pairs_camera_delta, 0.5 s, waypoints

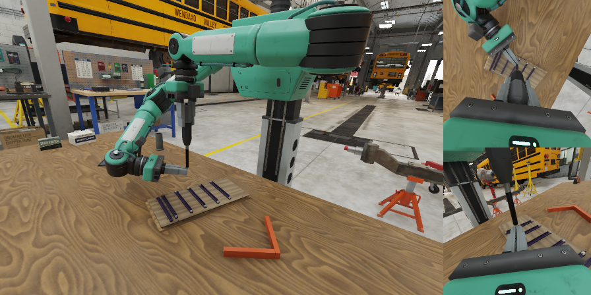R -128 79 671, 97 14 19, 13 33 -94, 2. L -110 -80 619, -4 95 32, 61 -23 76, 30. Base. Camera 1155, 4 -94 -33

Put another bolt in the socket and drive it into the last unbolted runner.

R: position x=+1 y=+0 z=-1 rotation rx=+0.0 ry=+0.0 rz=-0.1 grip=-2 | L: position x=+1 y=+1 z=-2 rotation rx=+0.6 ry=-11.1 rz=-3.8 grip=-10 | base forward=+0 left=+0 turn_left=+0.0
